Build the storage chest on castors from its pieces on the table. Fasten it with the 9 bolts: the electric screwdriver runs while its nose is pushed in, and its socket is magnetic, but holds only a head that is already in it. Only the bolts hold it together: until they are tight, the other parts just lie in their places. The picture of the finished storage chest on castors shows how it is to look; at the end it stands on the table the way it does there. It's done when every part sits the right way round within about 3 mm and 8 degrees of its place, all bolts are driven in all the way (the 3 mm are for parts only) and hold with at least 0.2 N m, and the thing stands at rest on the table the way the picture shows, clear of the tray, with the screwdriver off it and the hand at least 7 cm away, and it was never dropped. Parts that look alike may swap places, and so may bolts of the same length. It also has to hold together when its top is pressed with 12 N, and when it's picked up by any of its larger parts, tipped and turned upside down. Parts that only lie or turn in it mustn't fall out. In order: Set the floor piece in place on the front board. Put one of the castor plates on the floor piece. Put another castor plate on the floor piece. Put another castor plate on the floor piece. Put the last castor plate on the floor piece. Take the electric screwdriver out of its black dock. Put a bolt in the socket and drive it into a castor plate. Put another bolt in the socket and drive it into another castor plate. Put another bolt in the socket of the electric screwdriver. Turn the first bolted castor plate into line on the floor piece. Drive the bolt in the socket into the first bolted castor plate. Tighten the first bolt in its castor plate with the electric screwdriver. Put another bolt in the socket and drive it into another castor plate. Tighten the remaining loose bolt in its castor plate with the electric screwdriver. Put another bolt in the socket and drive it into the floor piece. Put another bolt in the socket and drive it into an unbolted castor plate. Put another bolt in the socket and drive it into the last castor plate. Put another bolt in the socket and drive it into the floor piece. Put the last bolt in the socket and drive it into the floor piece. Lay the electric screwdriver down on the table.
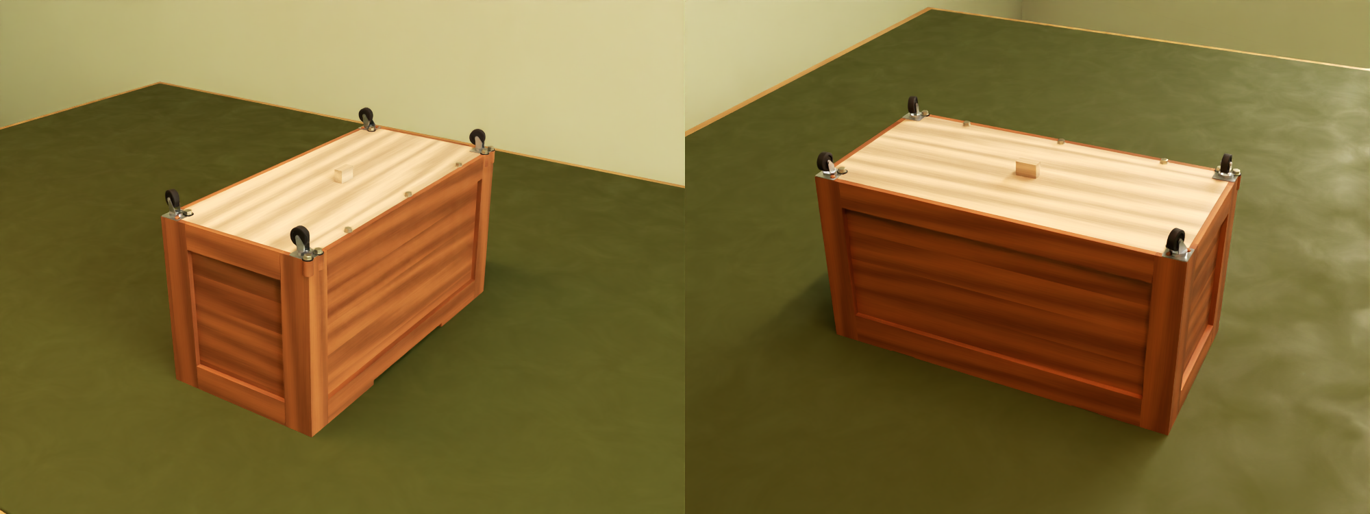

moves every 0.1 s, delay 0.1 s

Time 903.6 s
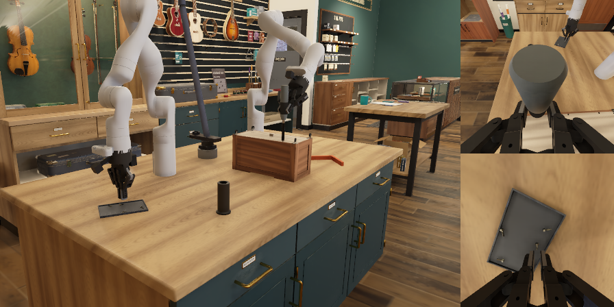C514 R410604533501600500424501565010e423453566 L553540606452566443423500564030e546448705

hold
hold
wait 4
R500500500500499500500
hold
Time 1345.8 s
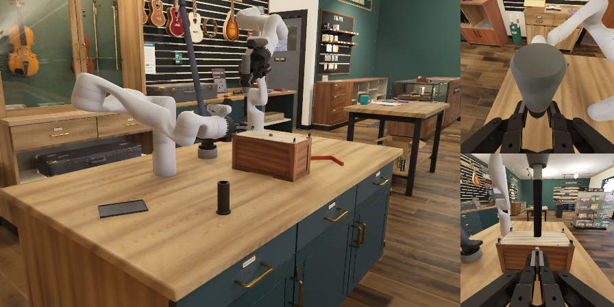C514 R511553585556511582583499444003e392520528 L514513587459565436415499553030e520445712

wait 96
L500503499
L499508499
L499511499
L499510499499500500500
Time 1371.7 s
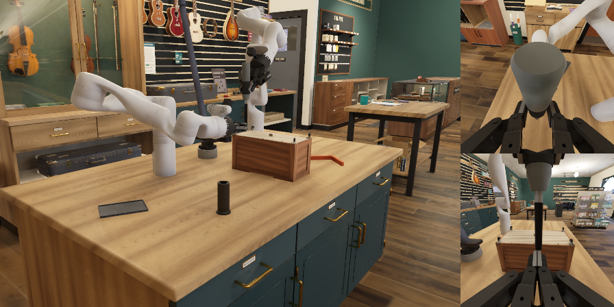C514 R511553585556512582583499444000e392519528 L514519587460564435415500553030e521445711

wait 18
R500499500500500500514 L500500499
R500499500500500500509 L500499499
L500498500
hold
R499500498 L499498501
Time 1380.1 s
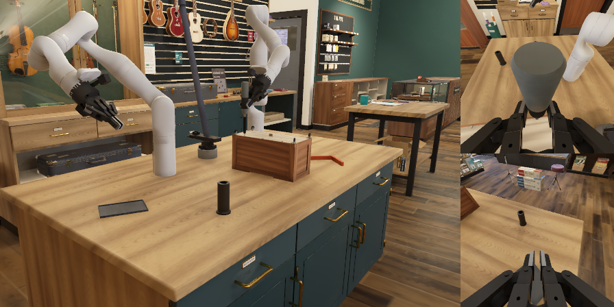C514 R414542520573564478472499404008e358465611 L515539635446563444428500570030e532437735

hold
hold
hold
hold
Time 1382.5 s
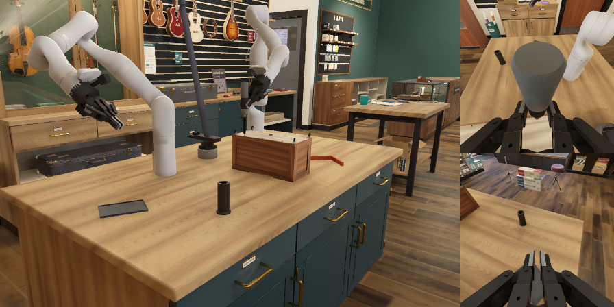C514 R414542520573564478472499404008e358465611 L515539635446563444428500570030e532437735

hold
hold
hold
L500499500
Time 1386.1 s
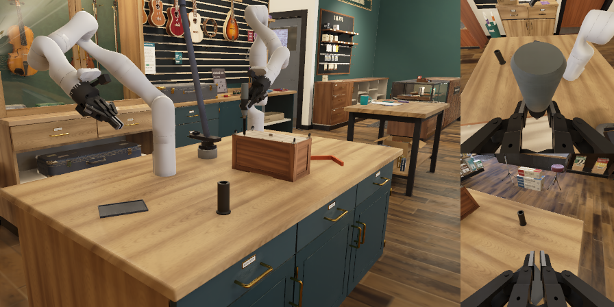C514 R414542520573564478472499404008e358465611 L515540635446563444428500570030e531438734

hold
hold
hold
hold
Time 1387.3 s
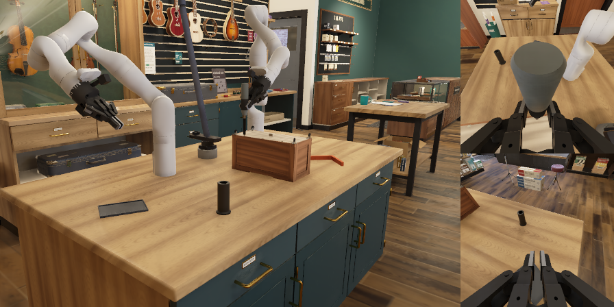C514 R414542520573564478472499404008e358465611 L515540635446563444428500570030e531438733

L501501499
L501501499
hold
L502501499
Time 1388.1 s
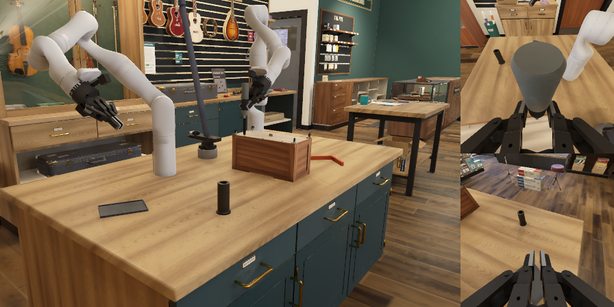C514 R414542520573564478472499404008e358465611 L516540635445563445428499570030e531438732

hold
hold
hold
hold
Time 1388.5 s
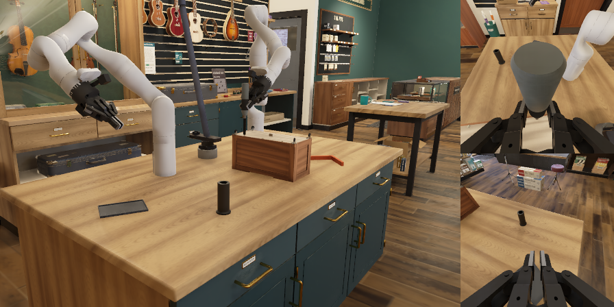C514 R414542520573564478472499404008e358465611 L516540635445563445428499570030e531438732

hold
hold
hold
hold
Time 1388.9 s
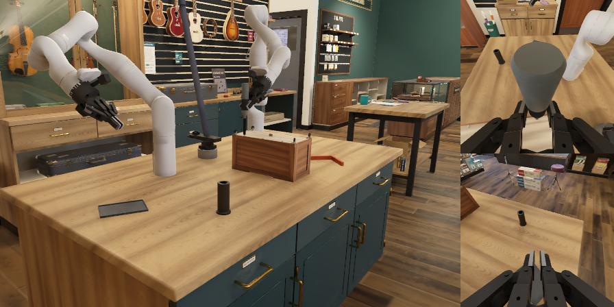C514 R414542520573564478472499404008e358465611 L516540635445563445428499570030e531438732

hold
hold
hold
hold
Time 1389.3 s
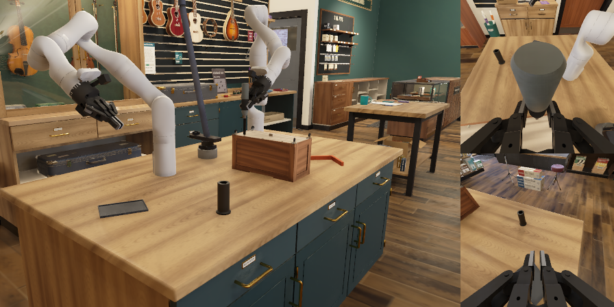C514 R414542520573564478472499404008e358465611 L516540635445563445428499570030e531438732

hold
hold
hold
hold
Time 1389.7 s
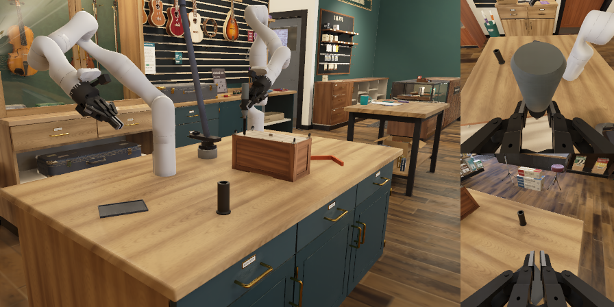C514 R414542520573564478472499404008e358465611 L516540635445563445428499570030e531438732

hold
hold
L501501499
L501501498
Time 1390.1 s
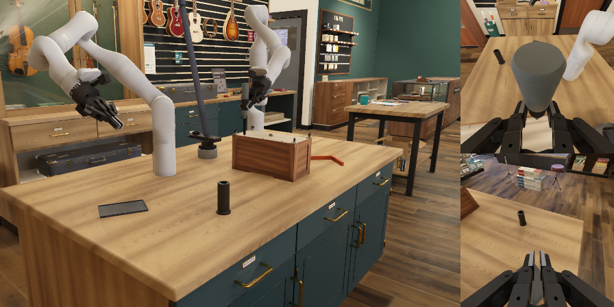C514 R414542520573564478472499404008e358465611 L516540635445563445428499570030e531438732

hold
L501501497
hold
hold
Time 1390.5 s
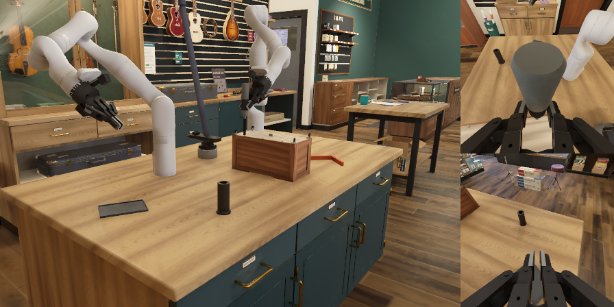C514 R414542520573564478472499404008e358465611 L516540635445564446429498570030e531438731

L501501498
hold
hold
hold
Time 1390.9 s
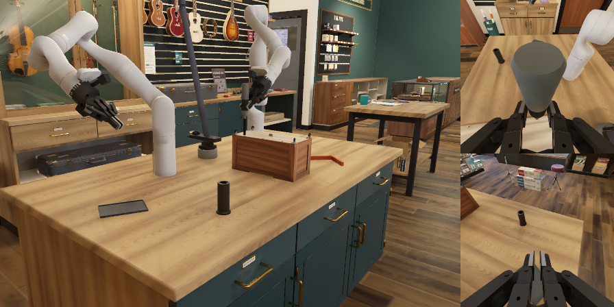C514 R414542520573564478472499404008e358465611 L516540635445564446428498570030e531438731

hold
hold
hold
hold
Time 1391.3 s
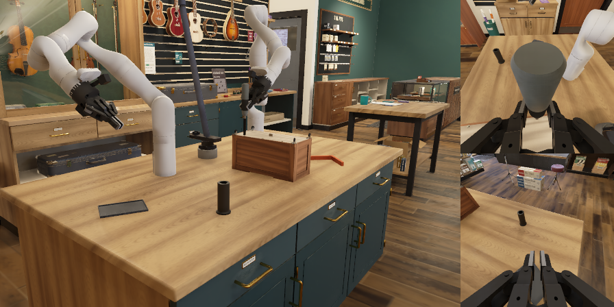C514 R414542520573564478472499404008e358465611 L516540635445564446428498570030e531438731

hold
hold
hold
hold
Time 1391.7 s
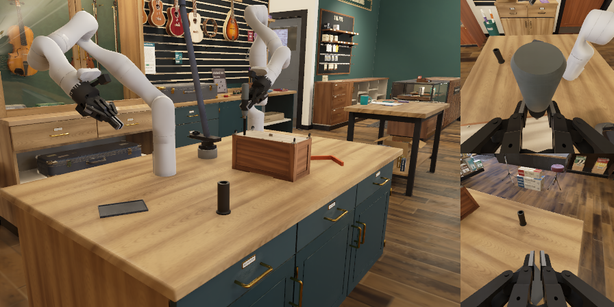C514 R414542520573564478472499404008e358465611 L516540635445564446428498570030e531438731

hold
hold
hold
hold
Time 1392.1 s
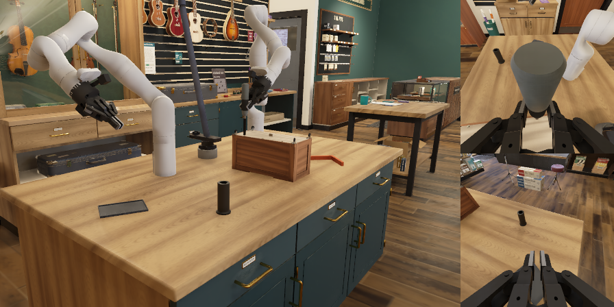C514 R414542520573564478472499404008e358465611 L516540635445564446428498570030e531438731

hold
hold
hold
hold
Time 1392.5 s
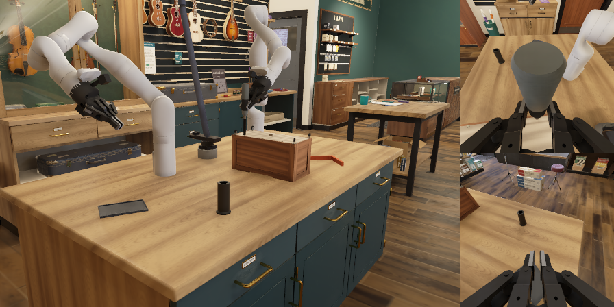C514 R414542520573564478472499404008e358465611 L516540635445564446428498570030e531438731

hold
hold
L500502499
L500503500
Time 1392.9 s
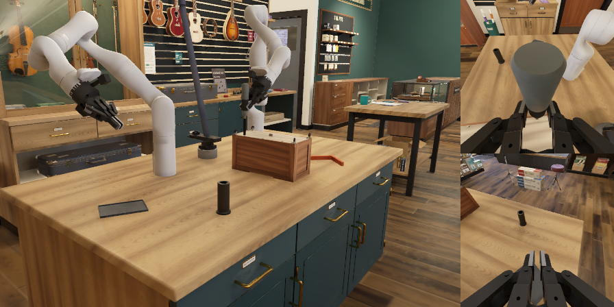C514 R414542520573564478472499404008e358465611 L516541635445564446428498570030e531438731

hold
hold
hold
hold
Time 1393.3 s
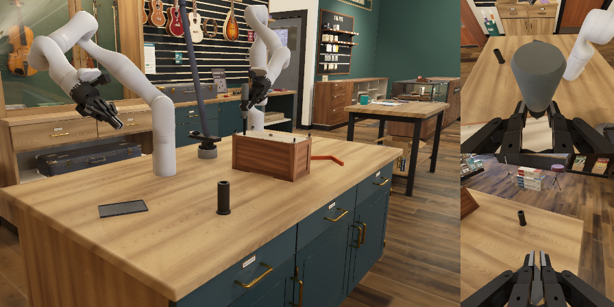C514 R414542520573564478472499404008e358465611 L516541635445563445428499570030e531438732

hold
hold
L500503499
hold
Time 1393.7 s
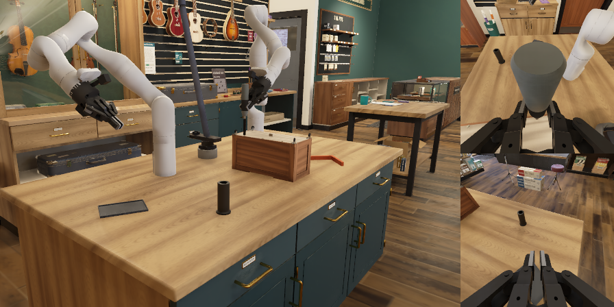C514 R414542520573564478472499404008e358465611 L516541635446563445428499570030e531438732

L500503500
hold
L500503499
hold
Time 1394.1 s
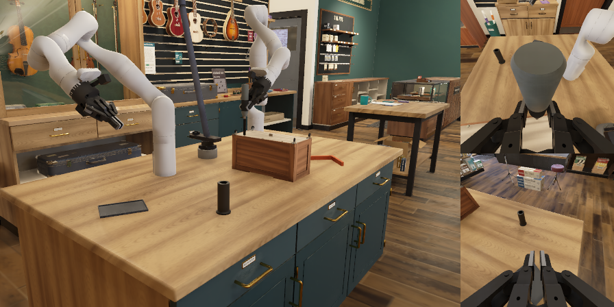C514 R414542520573564478472499404008e358465611 L516541635446563445428499570030e531438732

L501503499
hold
L500504499
hold
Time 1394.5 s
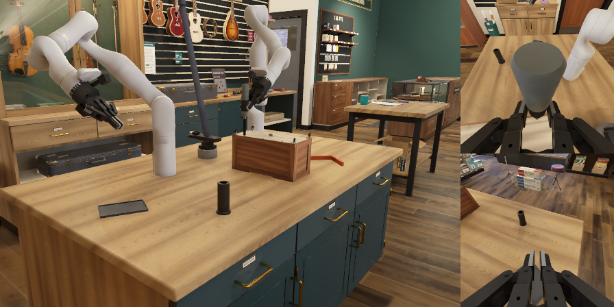C514 R414542520573564478472499404008e358465611 L516541635445563445428499570030e531438731

hold
L500503500
hold
hold
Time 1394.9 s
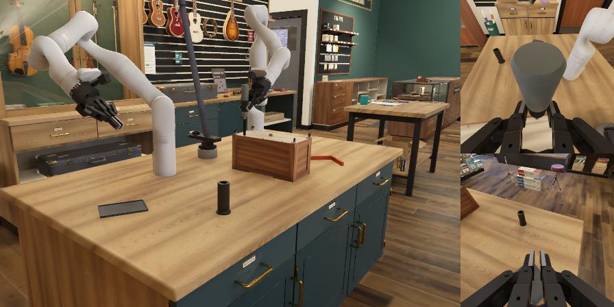C514 R414542520573564478472499404008e358465611 L516542635446563445428499570030e531438731

hold
hold
L501502499
L501501499
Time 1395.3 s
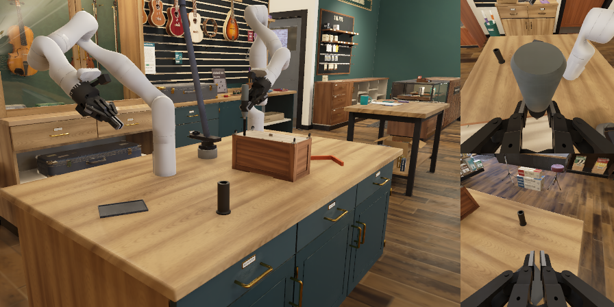C514 R414542520573564478472499404008e358465611 L516542635445563445428499570030e531438731

hold
L501501499
hold
hold
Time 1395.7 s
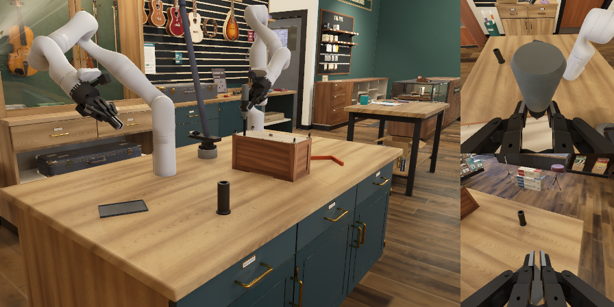C514 R414542520573564478472499404008e358465611 L516541635445563445428499570030e531438731

hold
hold
hold
hold
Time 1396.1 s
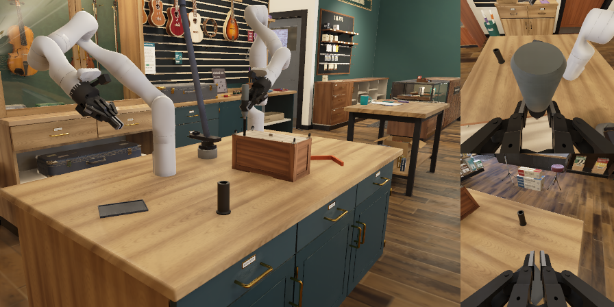C514 R414542520573564478472499404008e358465611 L516541635445563445428499570030e531438731

hold
hold
hold
hold
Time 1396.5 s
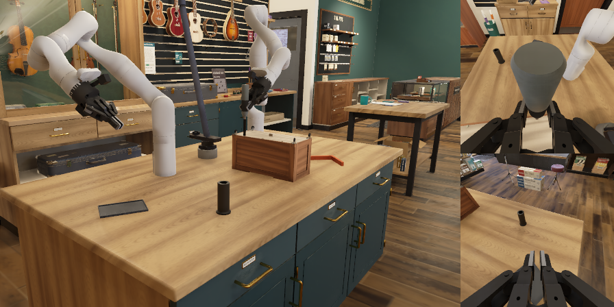C514 R414542520573564478472499404008e358465611 L516541635445563445428499570030e531438731

hold
hold
hold
hold
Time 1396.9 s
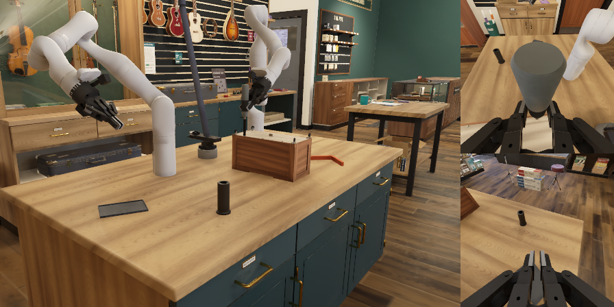C514 R414542520573564478472499404008e358465611 L516541635445563445428499570030e531438731

hold
hold
hold
hold
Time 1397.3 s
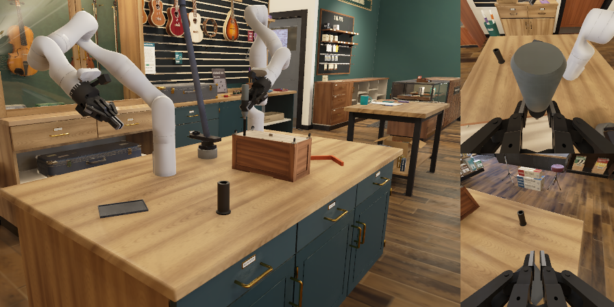C514 R414542520573564478472499404008e358465611 L516541635445563445428499570030e531438731

hold
hold
hold
L500502499
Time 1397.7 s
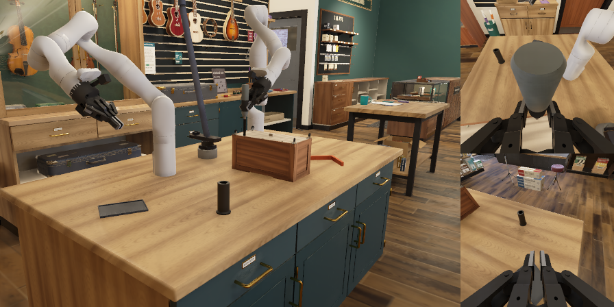C514 R414542520573564478472499404008e358465611 L516541635445563445428499570030e531438731

L500503500
hold
L500503500
hold
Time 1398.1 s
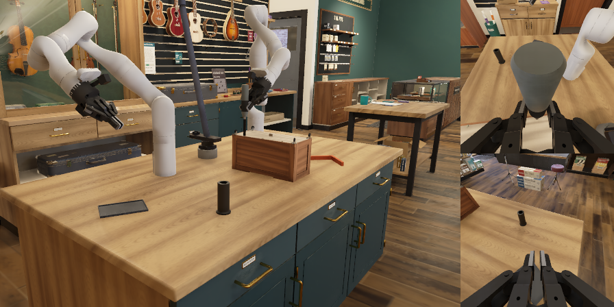C514 R414542520573564478472499404008e358465611 L516542635446563445428499570030e531438731

hold
L501502499
hold
L501503499
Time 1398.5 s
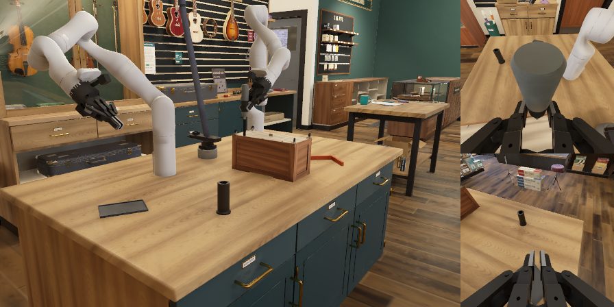C514 R414542520573564478472499404008e358465611 L516542635445563445428499570030e531438731

hold
hold
hold
hold
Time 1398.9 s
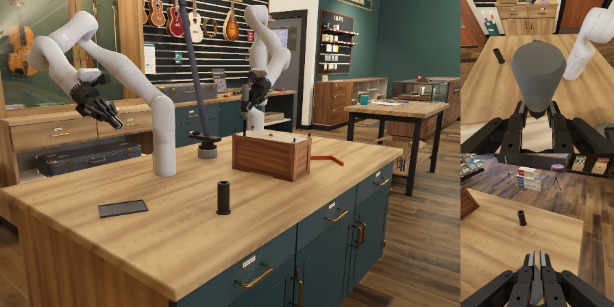C514 R414542520573564478472499404008e358465611 L516542635445563445428499570030e531438731

hold
hold
hold
L500503499
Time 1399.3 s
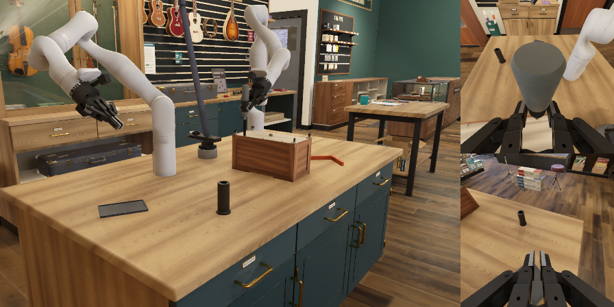C514 R414542520573564478472499404008e358465611 L516542635445563445428499570030e531438731

hold
hold
hold
hold
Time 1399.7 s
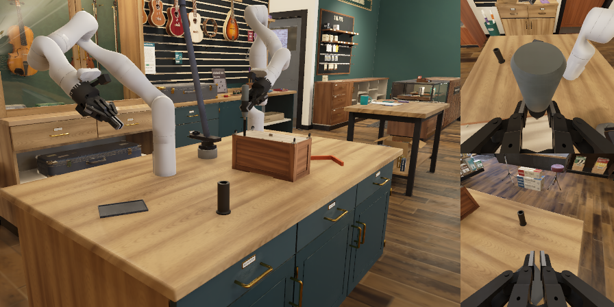C514 R414542520573564478472499404008e358465611 L516542635445563445428499570030e531438730

hold
hold
hold
L500503499
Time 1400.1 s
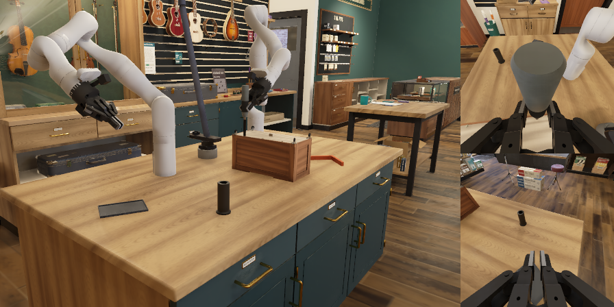C514 R414542520573564478472499404008e358465611 L516542635445563445428499570030e531438730

hold
hold
L501503499
hold
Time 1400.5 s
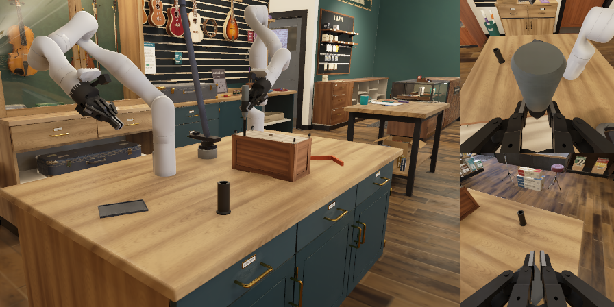C514 R414542520573564478472499404008e358465611 L516542635445563445428499570030e531438730

hold
hold
hold
L500502499
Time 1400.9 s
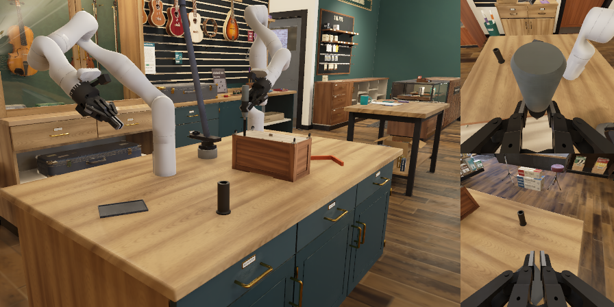C514 R414542520573564478472499404008e358465611 L516542635445563445428499570030e531438730

L500500499
L500499499
hold
L501500499
